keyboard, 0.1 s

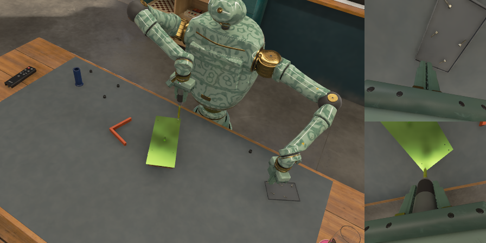R 82 947 1082, 2 100 1, -86 1 52, 33. L 515 1126 754, -5 100 3, 15 4 -99, 2. Base. Camera 1930, 7 71 70, 100 -9 0

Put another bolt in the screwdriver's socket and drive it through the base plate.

R> a1 r10 s5 k1 l1 x10 L> a20 r6 w7 i1 e3 j2 x2
